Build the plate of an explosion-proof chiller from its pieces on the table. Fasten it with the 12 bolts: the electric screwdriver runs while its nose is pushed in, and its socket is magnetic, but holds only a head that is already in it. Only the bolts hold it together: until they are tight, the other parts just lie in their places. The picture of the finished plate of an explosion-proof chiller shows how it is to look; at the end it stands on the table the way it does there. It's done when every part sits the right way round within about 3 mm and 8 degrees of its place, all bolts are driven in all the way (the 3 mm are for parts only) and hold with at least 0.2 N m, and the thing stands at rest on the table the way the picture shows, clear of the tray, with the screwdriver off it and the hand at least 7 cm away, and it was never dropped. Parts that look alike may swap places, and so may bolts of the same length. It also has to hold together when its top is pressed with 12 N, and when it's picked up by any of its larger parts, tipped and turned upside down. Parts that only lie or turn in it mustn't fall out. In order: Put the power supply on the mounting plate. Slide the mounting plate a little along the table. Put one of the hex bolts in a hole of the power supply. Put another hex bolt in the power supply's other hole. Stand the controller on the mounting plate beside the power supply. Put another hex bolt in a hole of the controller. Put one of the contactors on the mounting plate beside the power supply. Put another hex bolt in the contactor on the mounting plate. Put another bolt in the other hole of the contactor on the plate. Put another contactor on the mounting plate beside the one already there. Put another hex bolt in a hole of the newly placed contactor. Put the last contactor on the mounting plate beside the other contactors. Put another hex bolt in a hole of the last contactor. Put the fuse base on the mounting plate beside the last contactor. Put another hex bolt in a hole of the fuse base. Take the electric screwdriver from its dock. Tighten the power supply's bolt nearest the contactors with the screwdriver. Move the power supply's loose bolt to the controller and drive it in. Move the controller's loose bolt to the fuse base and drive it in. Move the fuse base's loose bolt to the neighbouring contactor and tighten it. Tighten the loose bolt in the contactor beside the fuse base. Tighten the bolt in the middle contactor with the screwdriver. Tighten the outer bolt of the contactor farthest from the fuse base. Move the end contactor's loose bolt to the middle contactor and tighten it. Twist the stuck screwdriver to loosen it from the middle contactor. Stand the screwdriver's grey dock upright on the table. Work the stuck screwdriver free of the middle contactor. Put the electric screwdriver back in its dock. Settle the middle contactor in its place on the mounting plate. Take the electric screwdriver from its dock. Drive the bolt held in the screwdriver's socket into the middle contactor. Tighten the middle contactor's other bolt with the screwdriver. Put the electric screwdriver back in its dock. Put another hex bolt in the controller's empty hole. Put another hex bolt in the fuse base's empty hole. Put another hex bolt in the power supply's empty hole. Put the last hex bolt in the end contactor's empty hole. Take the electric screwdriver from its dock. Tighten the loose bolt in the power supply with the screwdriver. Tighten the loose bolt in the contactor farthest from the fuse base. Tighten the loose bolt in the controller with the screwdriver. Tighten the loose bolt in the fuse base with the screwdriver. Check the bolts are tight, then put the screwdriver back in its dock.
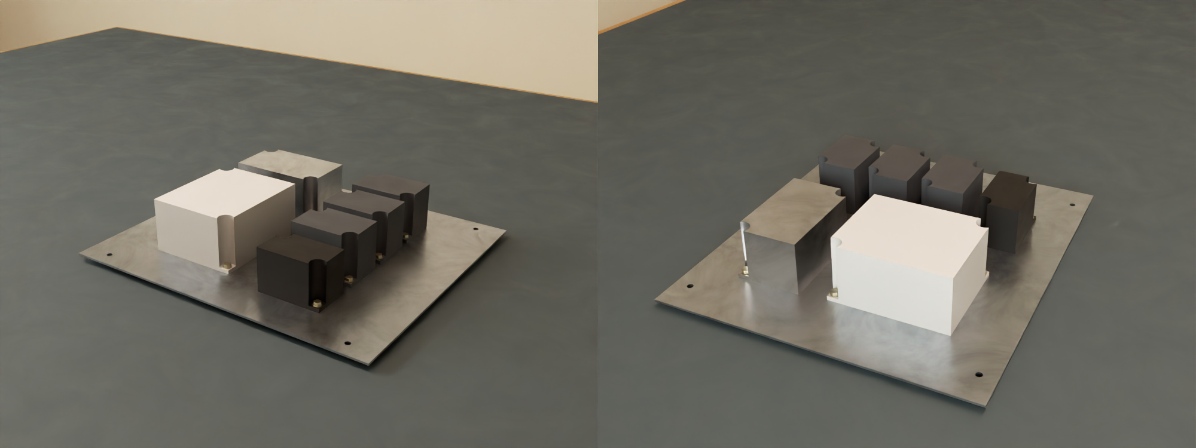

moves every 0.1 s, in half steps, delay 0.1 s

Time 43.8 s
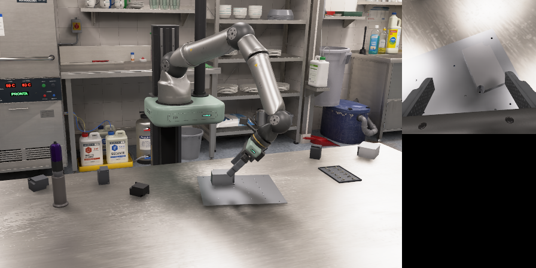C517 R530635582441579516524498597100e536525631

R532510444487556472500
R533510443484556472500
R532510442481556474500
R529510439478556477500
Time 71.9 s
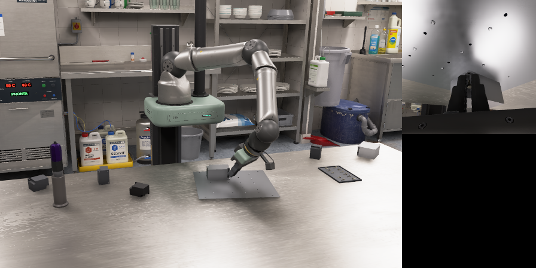C517 R527645594453580538439501421006e552541643

R497514503
R498508501497500497500
R498506501496500495500
R500504500496500495500
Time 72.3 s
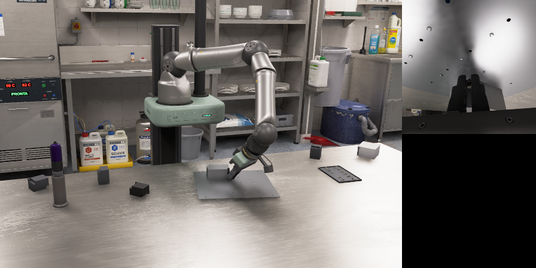C517 R527647594456582536438501422006e552541643

R500504500497500497500
hold
R500502500
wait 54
R500500500
R500500500500500500515
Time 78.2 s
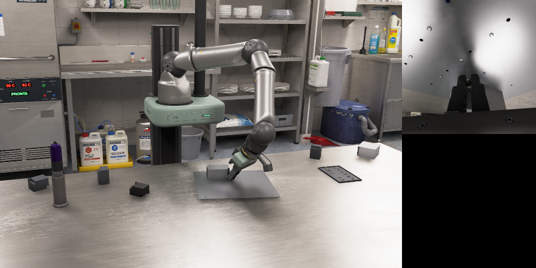C517 R527648594457583535438501422006e552541643

R500500500500500500503
hold
R502498499
R505494496
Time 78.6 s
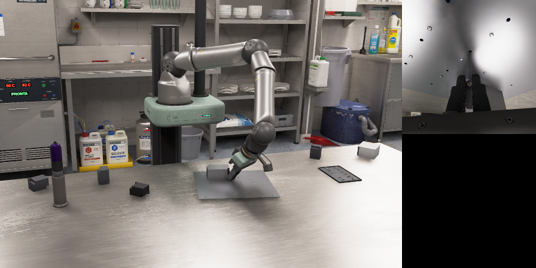C517 R527648594457583535438501422008e552540643

R508488494
R509480492
R512464490
R514450488499498498500
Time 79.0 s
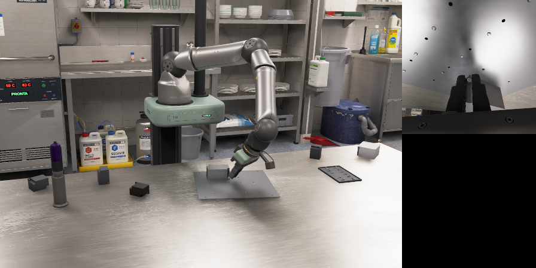C517 R529644593457583535438501422008e552539643

R514442488497492497500
R512444490496484495500
R511462491494470490500
R511482491491456486514
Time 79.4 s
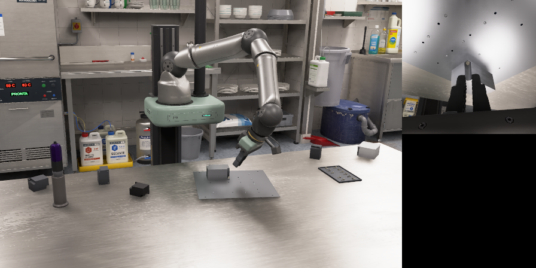C517 R532632590457585529446501416008e551531647

R511496491492446481500
R510504494492440478500
R512506495493438477500
R513506497498438476500
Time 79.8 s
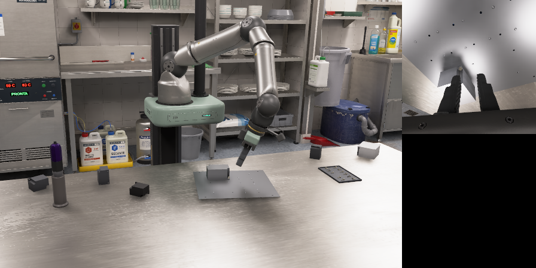C517 R535632588463593506486501401022e550520653

R512506498501438476500
R513504500502438475500
R516504500508440475500
R514504498509440477500
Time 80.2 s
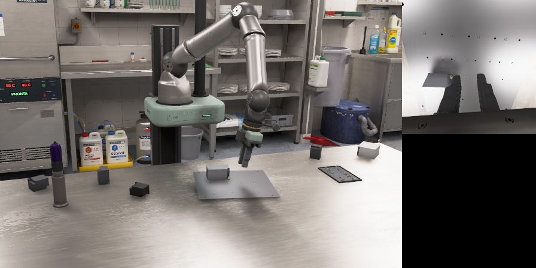C517 R539633587482598493534500406022e541508651

R514504501512438477500
R514504507514438480500
R512504505519438482500
R512504508520438483500
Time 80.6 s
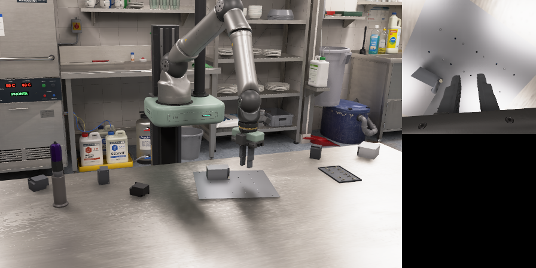C517 R543634588500600500573499432022e526502639

R509504508522438486500
R509504508522438489500
R508504509523438491500
R505502509526438494500
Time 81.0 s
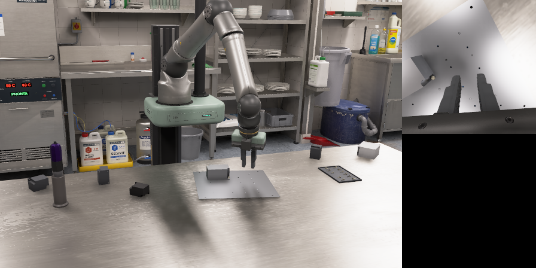C517 R546635590506598518597499474022e516505628

R504504507526438499500
R504504507524438501500
R501504507524438503500
R498504504525440508500
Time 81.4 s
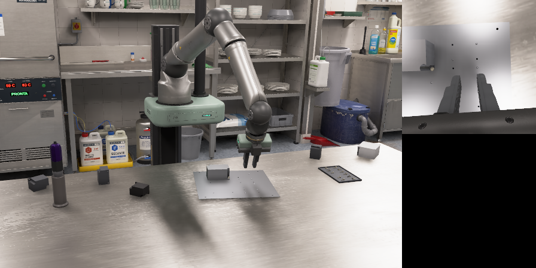C517 R547636592493593537598498522022e515513621

R500504506525438511500
R498502504522438513500
R498502501519438516500
R499502498517438517500
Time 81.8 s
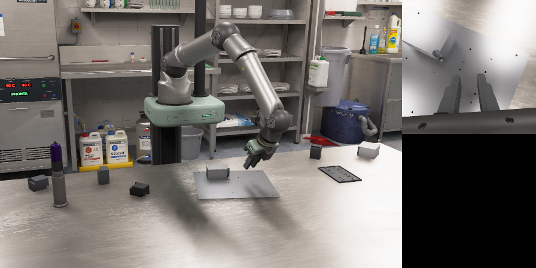C517 R547637594462582542572498569022e525528620

R499500498515438518500
R497500497512438521500
R498500494509438523500
R499500493508438525500
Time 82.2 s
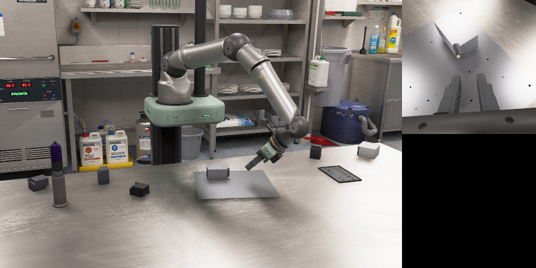C517 R546637594436572528538498593022e533534623

R501500492505440525500
R502500490502440524500
R504500489498442523500
R505500490496450519500
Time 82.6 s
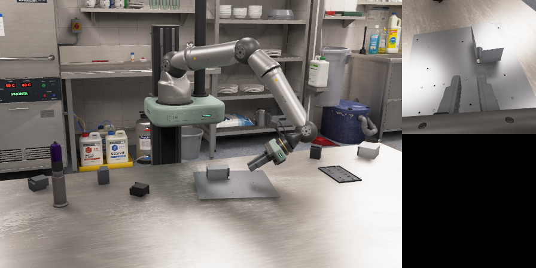C517 R545637593418557495493497600022e543539632

R505500493496464514500
R502500496498476510500
hold
hold
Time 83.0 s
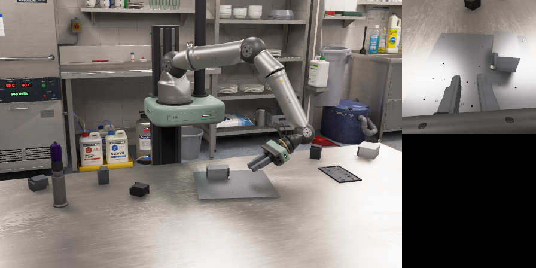C517 R546637592417549473468497595022e549539640

hold
R500500500
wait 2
B500502500
B500509500
B500519500
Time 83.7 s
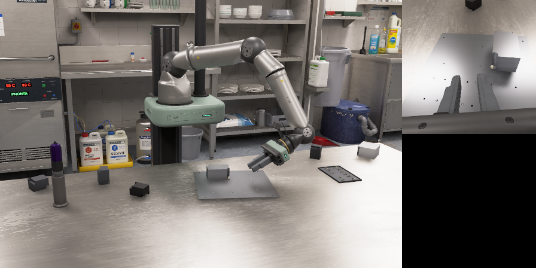C517 R547637592417549474468497595022e551538640

B500530500
B500540500
B500549500
B500555500
